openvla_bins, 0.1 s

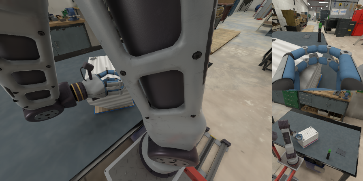R -56 -50 389, 76 -33 56, 64 51 -58, 0, tips 18 -7 130, 18 6 130, -18 9 131, -18 -8 131. Base. Camera 436, 0 -70 -72

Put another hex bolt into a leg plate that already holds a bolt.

128 128 128 128 128 128 0 128 128 128 128 128 128 128 128 128 128 128 128 128 128 128
